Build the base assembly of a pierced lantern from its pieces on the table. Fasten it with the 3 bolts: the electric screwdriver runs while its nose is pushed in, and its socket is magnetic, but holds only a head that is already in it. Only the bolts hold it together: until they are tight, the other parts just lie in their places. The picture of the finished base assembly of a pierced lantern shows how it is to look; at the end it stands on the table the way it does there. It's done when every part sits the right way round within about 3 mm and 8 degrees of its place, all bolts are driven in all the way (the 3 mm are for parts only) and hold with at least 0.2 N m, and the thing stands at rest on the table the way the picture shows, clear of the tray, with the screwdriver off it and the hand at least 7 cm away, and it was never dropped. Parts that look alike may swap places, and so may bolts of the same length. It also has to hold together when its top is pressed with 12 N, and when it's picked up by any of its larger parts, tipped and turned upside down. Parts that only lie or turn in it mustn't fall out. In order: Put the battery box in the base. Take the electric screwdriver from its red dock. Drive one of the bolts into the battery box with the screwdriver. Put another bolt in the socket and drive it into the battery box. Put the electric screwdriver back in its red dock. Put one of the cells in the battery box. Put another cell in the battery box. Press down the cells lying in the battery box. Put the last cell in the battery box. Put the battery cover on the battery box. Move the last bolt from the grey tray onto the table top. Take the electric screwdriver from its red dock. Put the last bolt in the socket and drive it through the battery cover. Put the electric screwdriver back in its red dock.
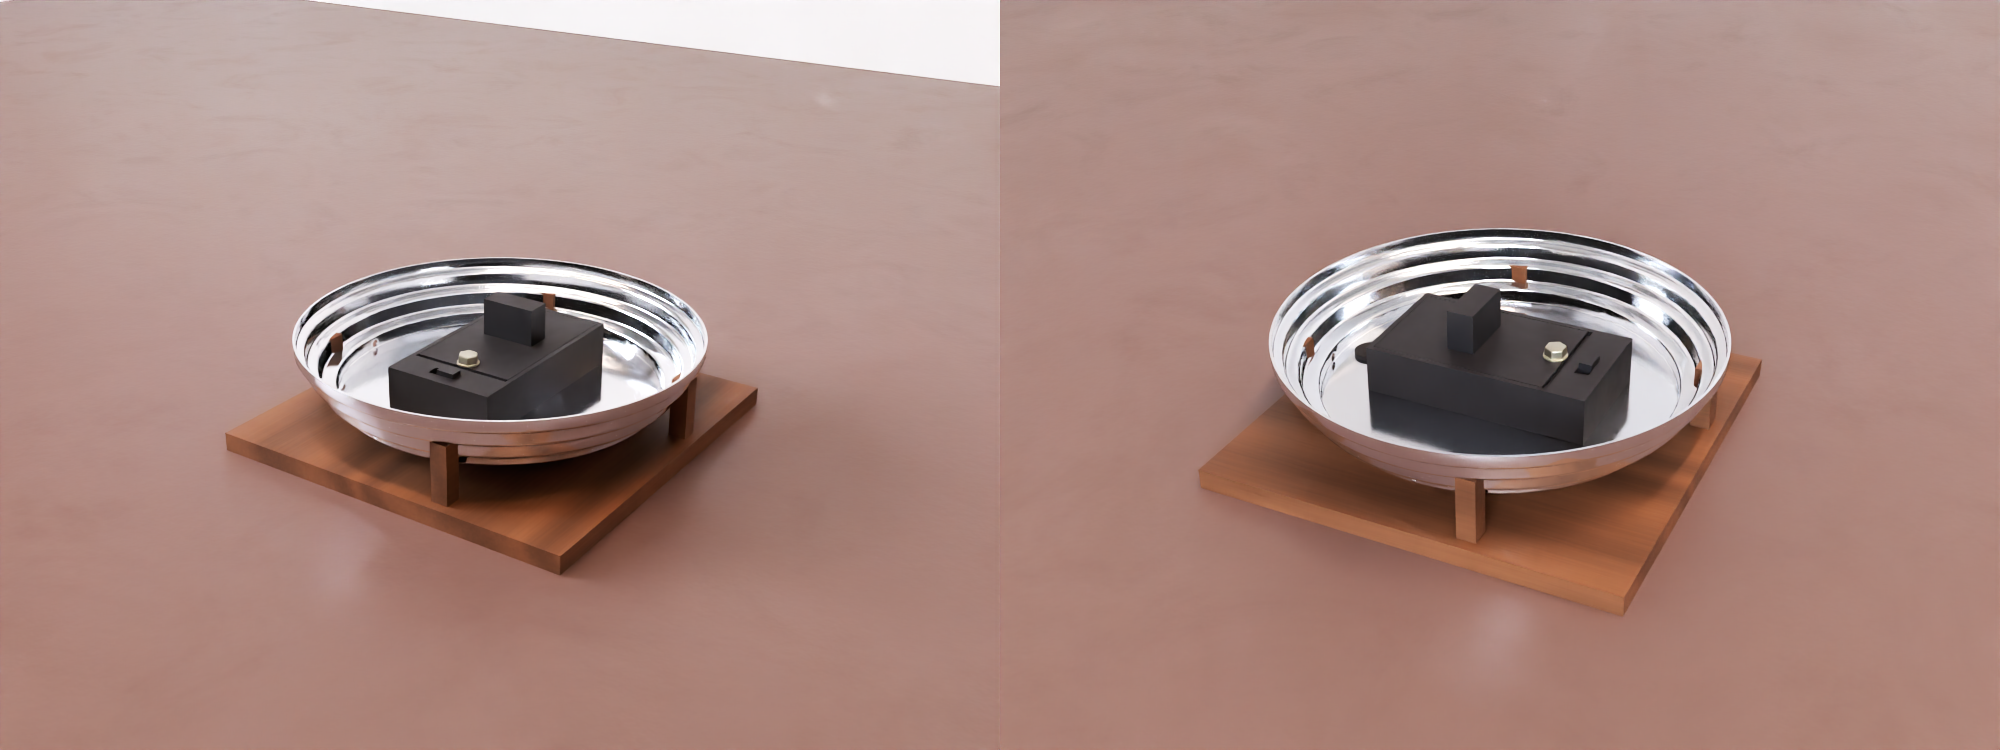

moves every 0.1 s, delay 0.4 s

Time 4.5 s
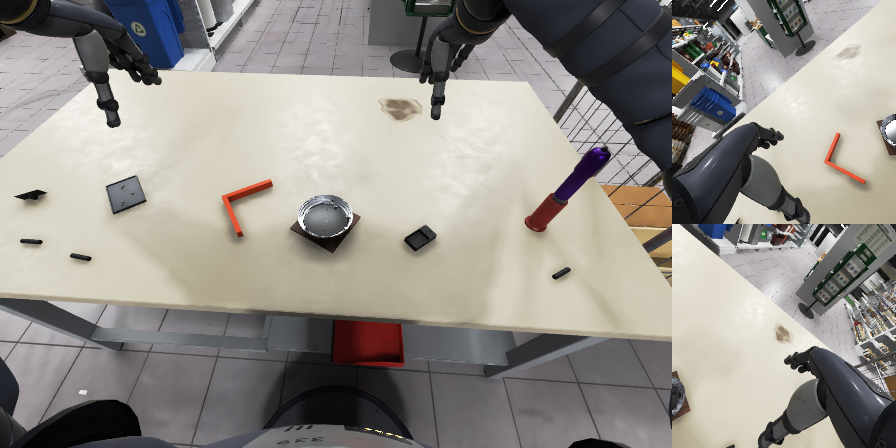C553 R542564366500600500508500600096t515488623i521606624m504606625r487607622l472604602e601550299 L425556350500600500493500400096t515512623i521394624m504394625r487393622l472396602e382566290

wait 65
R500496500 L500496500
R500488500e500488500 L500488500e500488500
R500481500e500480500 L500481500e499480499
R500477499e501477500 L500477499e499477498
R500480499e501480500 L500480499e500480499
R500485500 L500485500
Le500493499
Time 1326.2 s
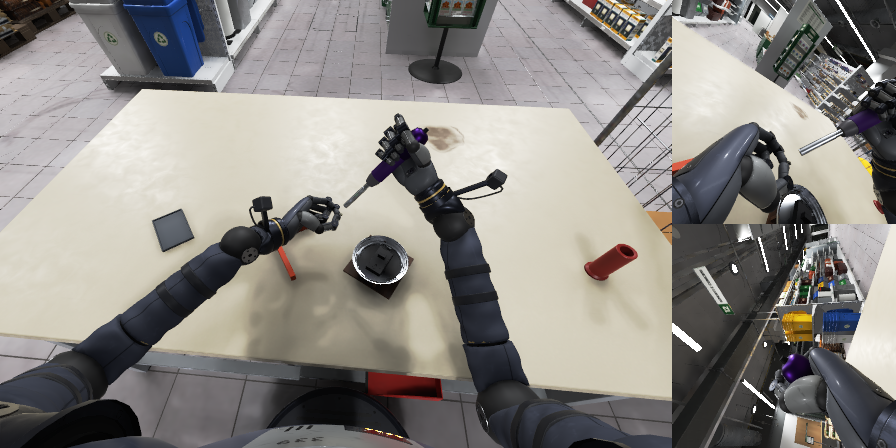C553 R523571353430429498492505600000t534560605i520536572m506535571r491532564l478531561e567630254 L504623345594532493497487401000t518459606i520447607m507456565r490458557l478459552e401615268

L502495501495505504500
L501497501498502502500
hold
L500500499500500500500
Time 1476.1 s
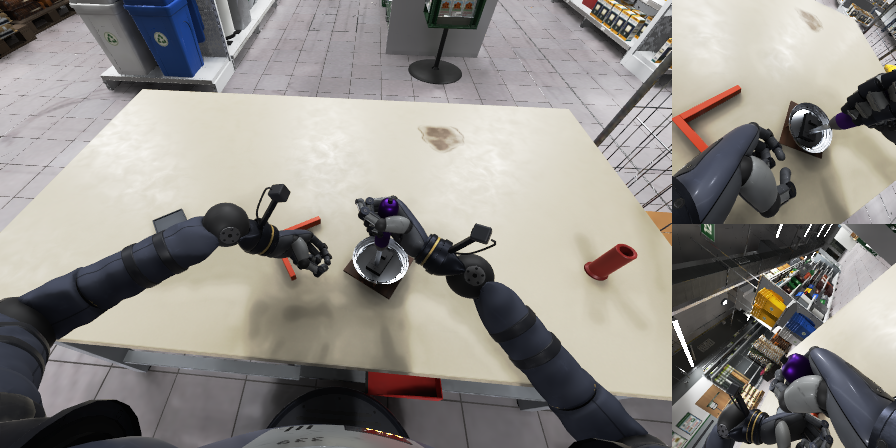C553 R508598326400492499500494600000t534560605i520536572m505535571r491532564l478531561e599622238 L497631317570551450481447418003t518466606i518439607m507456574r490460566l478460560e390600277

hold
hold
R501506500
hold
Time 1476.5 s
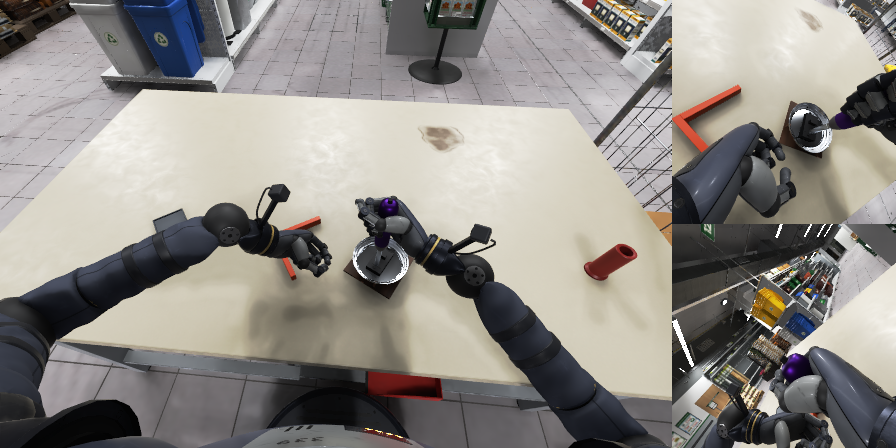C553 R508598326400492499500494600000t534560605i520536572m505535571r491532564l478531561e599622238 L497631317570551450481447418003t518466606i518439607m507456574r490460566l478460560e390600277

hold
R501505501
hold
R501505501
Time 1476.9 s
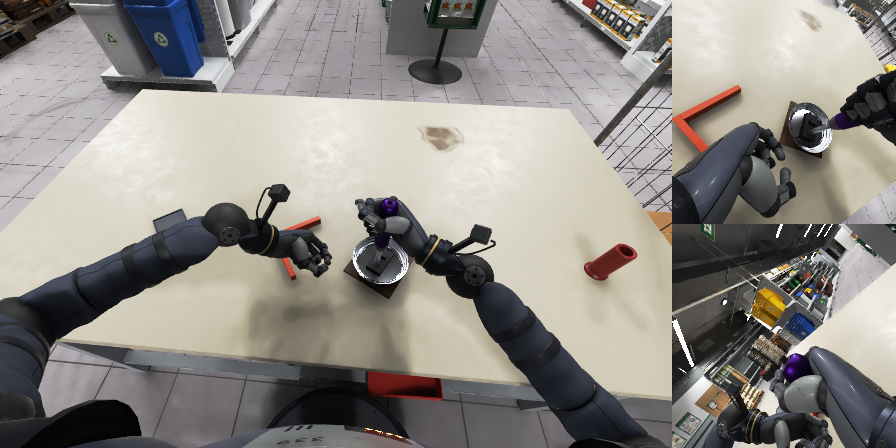C553 R508598326400492499500494600000t534560605i520536572m505535571r491532564l478531561e599622238 L497631317570551450481447418003t518466606i518439607m507456574r490460566l478460560e390600277

R501506501
hold
hold
hold
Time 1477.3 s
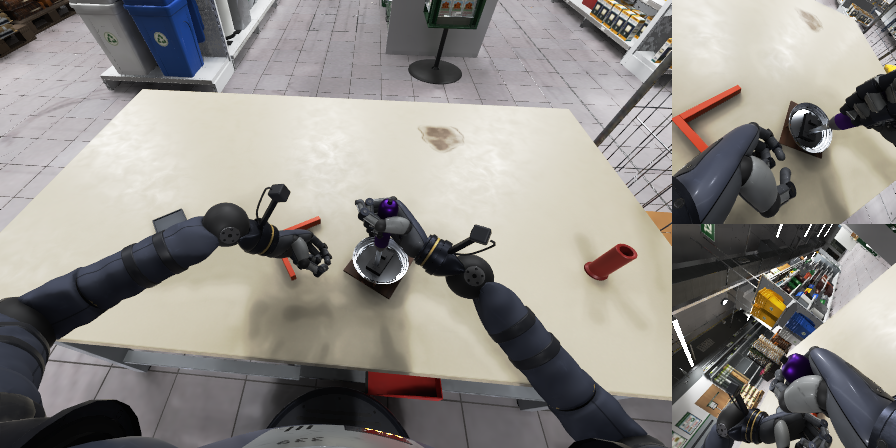C553 R508598326400492499500494600000t534560605i520536572m505535571r491532564l478531561e599622238 L497631317570551450481447418003t518466606i518439607m507456574r490460566l478460560e390600277

hold
hold
hold
R501506501
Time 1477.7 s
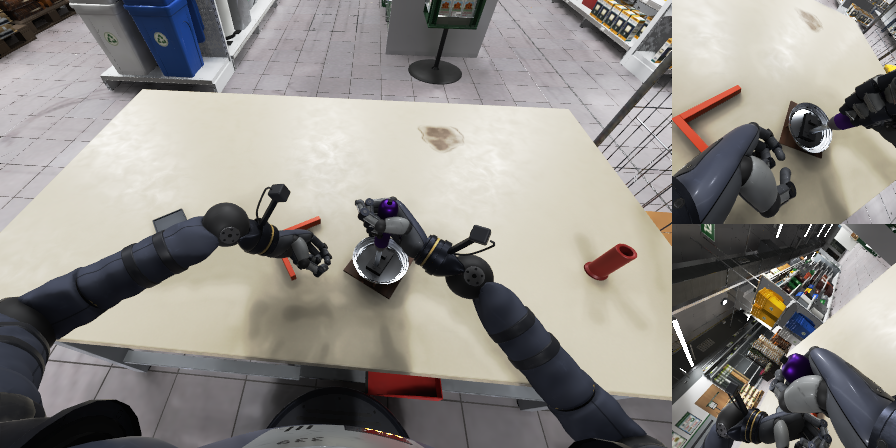C553 R508599326400492499500494600000t534560605i520536572m505535571r491532564l478531561e599622238 L497631317570551450481447418003t518466606i518439607m507456574r490460566l478460560e390600277

hold
hold
hold
hold
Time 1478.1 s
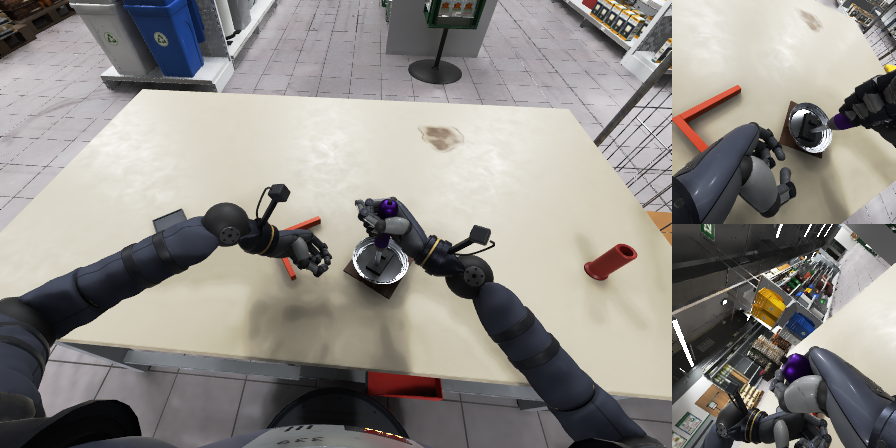C553 R508599326400492499500494600000t534560605i520536572m505535571r491532564l478531561e599622238 L497631317570551450481447418003t518466606i518439607m507456574r490460566l478460560e390600277

R501506501
hold
hold
hold
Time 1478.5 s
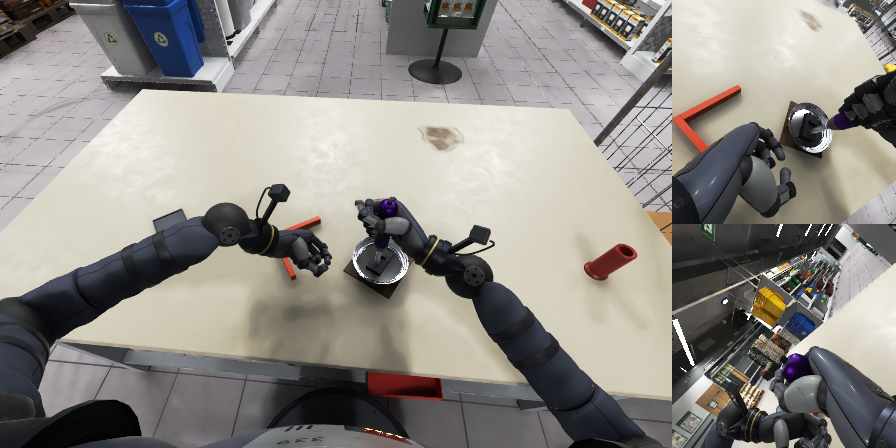C553 R508599326400492499499494600000t534560605i520536572m506535571r491532564l478531561e599623238 L497631317570551450481447418003t518466606i518439607m507456574r490460566l478460560e390600277

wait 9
Re468518483
hold
hold
hold
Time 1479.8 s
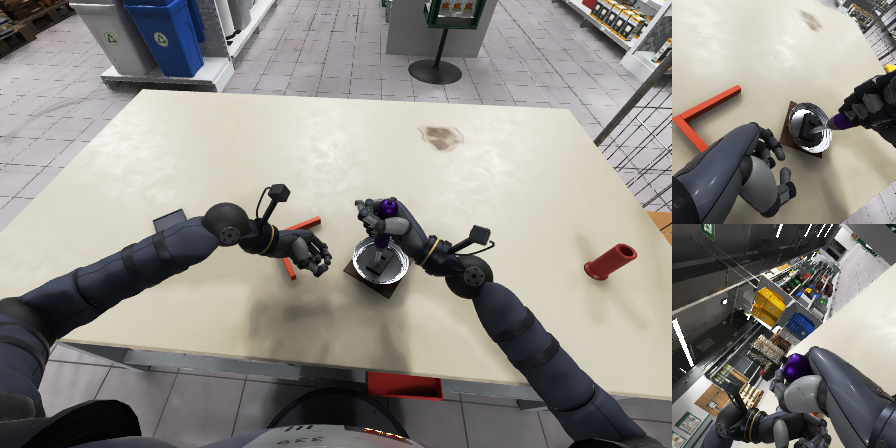C553 R508599326400493499500493600000t534560605i520536572m506535571r491532564l478531561e599622238 L497631317570551450481447418003t518466606i518439607m507456574r490460566l478460560e390600278

hold
hold
hold
hold
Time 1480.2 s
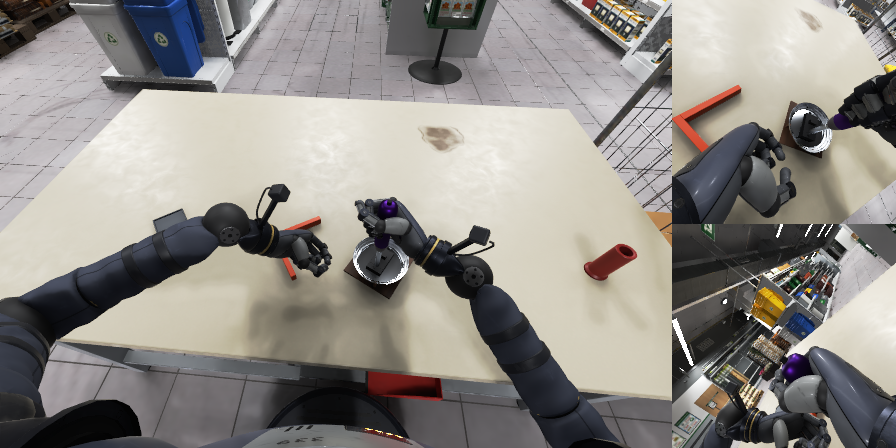C553 R508599326400493499500493600000t534560605i520536572m506535571r491532564l478531561e592627234 L497631317570551450481447418003t518466606i518439607m507456574r490460566l478460560e390600277

hold
hold
hold
hold
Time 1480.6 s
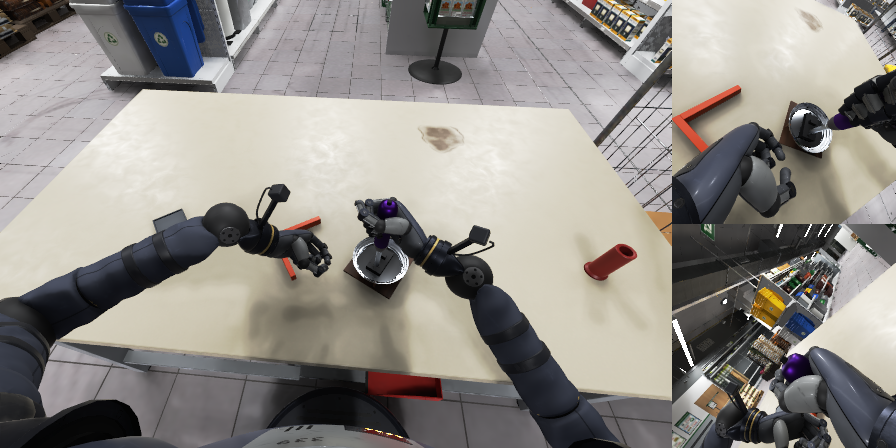C553 R508599326400493499500493600000t534560605i520536572m505535571r491532564l478531561e592627234 L497631317570551450481447418003t518466606i518439607m507456574r490460566l478460560e390600277

hold
hold
Ri501509480m499509480
hold
hold
hold
hold
Rm500509481
hold
hold
hold
Rr499509489
hold
Rm501509481l499511488
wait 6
Rr499509490
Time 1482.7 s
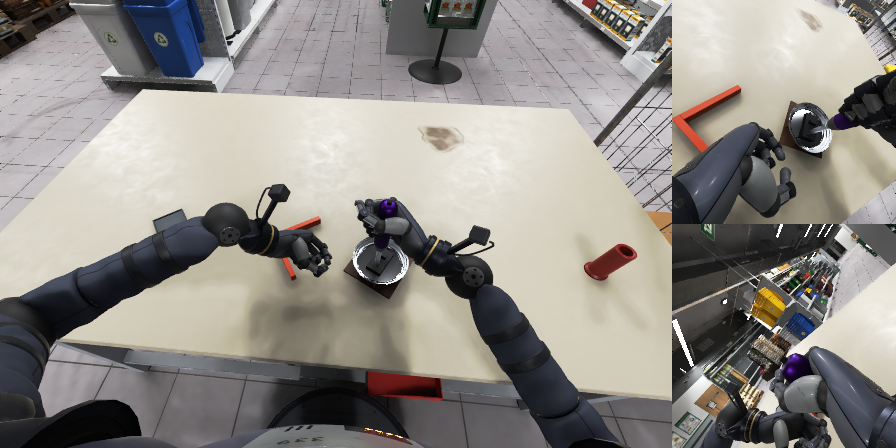C553 R508599326400493499500493600000t534560605i520536572m506535571r491532564l478531561e592627234 L497631317570551450481447418003t518466606i518439607m507456574r490460566l478460560e390600277

hold
Rm500509481
hold
hold
Rl499511489
hold
hold
hold
Ri501509481
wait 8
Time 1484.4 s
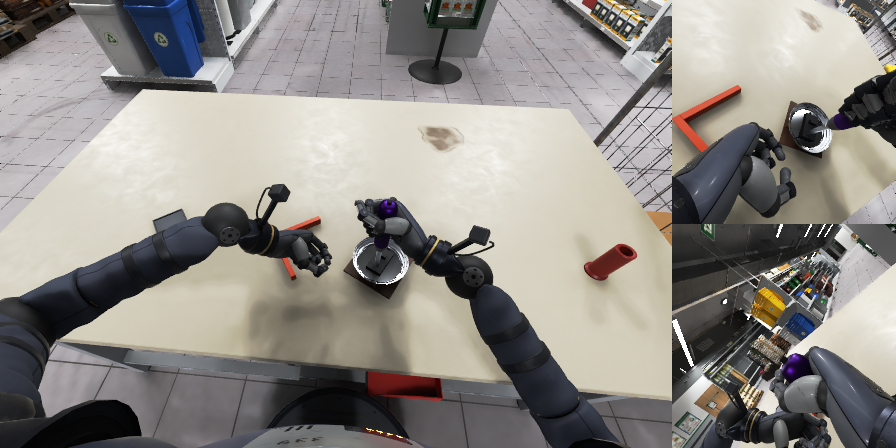C553 R508599326400493499500493600000t534560605i520536572m506535571r491532564l478531561e592627234 L497631317570551450481447418003t518466606i518439607m507456574r490460566l478460560e390600277

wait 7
Rm499509480
hold
hold
hold
hold
Rm500509481
hold
hold
hold
hold
Rm501509481
hold
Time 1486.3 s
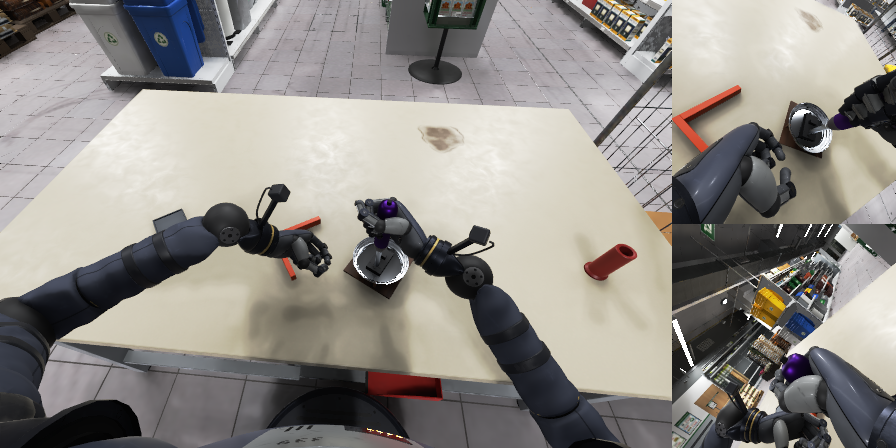C553 R508599326400493499500493600000t534560605i520536572m506535571r491532564l479531561e592627234 L497631317570551450481447418003t518466606i518439607m507456574r490460566l478460560e390600277

hold
hold
hold
hold
hold
hold
Ri502509480
hold
Rm500509481
hold
hold
hold
hold
Ri501509480
Rl500511489
Rr500510490
hold
hold
hold
hold
Rl499511489
Rr499509490
hold
hold
hold
hold
Rr499509490
Rm499509481
hold
hold
hold
hold
hold
Rm500509481l499511489
hold
hold
hold
hold
hold
Rm501509480
Rl498511488
Ri501509481
hold
Rl499511489
Rr498509490
hold
hold
Rm500509481
Rr499509490
hold
hold
Rl500511488
hold
hold
Rr500509490
hold
hold
hold
Rl499511489
hold
hold
hold
hold
hold
Rr499509489
hold
hold
hold
hold
hold
hold
hold
Rm499509481
Ri501509480r499509490
hold
Rl499511489
hold
Rm500509481
hold
hold
hold
hold
hold
Rm501509481
hold
hold
hold
hold
hold
hold
hold
hold
hold
Rm500509481
hold
hold
hold
hold
hold
hold
hold
hold
Ri502509481
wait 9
R501505501i501509481
R501505502
R502503502
R503502503498500502500
R505501505497500503500
R506501507496500503500l498511488
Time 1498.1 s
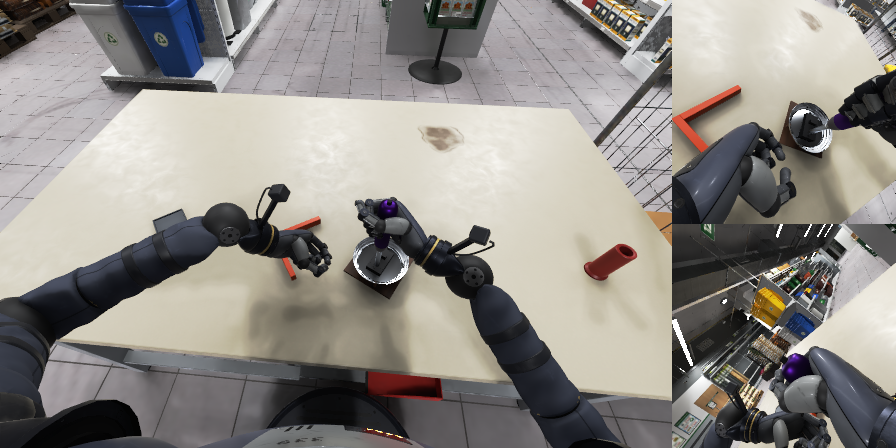C553 R508599326400493499500494600000t534560605i520536572m506535571r491532564l478531561e592627234 L497631317570551450481447418003t518466606i518439607m507456574r490460566l478460560e390600277

R507501509495500504500
R508502511493500505500
R508502512493500505500l499511489
R508503512493500505500m500509481
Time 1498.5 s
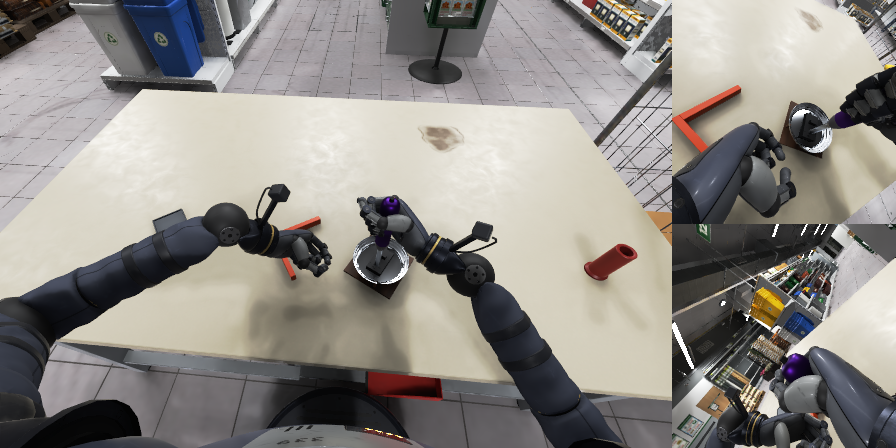C553 R509598328401489500500497600000t534560605i520536572m505535571r491532564l478531561e592626235 L497631317570551450481447418003t518466606i518439607m507456574r490460566l478460560e390600277

R509503513492500505500
R509503513492500505500
R509504512493500506500
R509505511493500506500l500511489e499500503
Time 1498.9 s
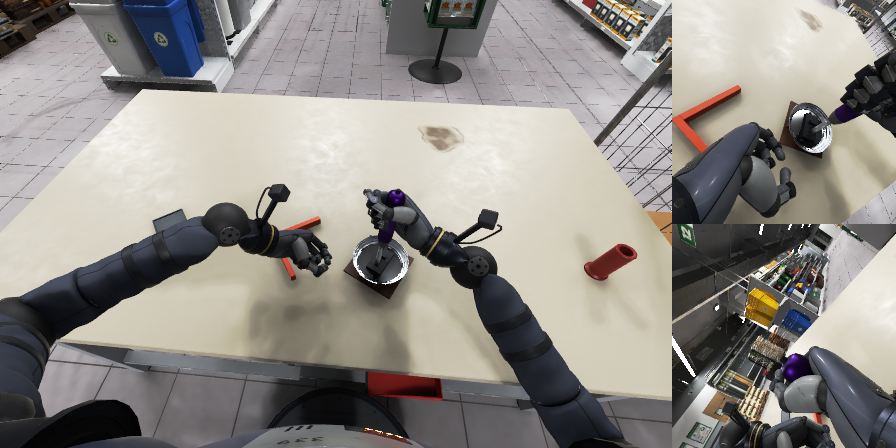C553 R512597332401483501500506600000t534560605i520536572m505535571r491532564l478531561e592626237 L497631317570551450481447418003t518466606i518439607m507456574r490460566l478460560e390600277

R509506511493500505500
R508506511493500505500
R509506511492500505500
R508506510493500505500
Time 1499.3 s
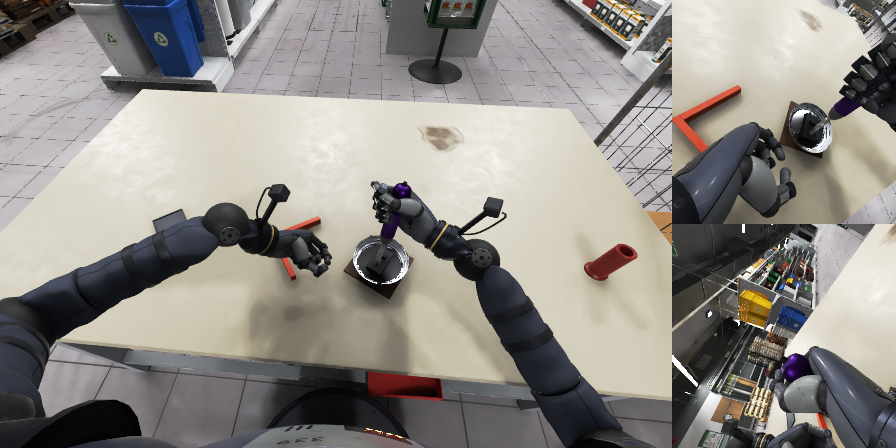C553 R516597337403475504499519598000t534560605i520536572m505535571r491532564l478531561e593625240 L497631317570551450481447418003t518466606i518439607m507456574r490460566l478460560e390600277

R506505508494500504500 L500500500
R504504506495500503500
R503504504497500503500
R502503502498500502500i501509480
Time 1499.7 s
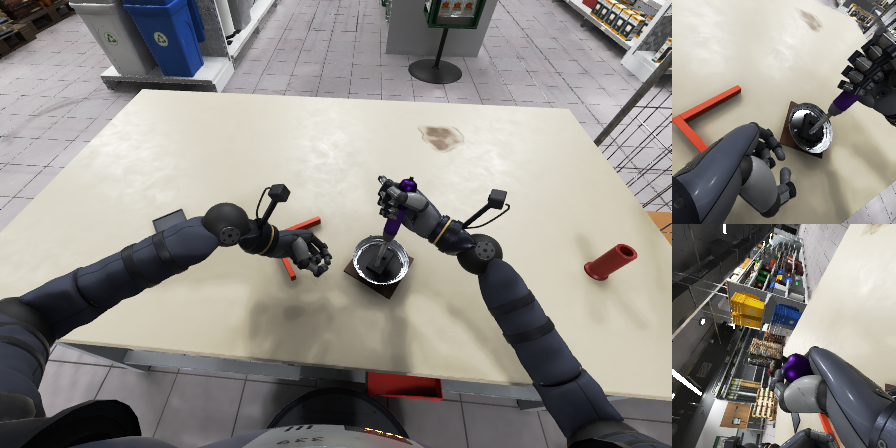C553 R519598342405469506497528596000t534560605i520536572m505535571r491532564l478531561e594625242 L497631317570551450481447418003t518466606i518439607m507456574r490460566l478460560e390600277

R501502501
R500501500l499511489
R500499500
R501497501
